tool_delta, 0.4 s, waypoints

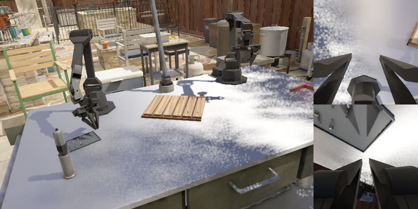R -317 518 950, 44 81 -39, 35 25 90, 13. L 466 383 1310, 0 100 -9, -100 0 7, 54. Camera 574, -3 41 91, 100 8 0

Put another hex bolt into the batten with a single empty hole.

R553477478511505552500 L500500500500500500500
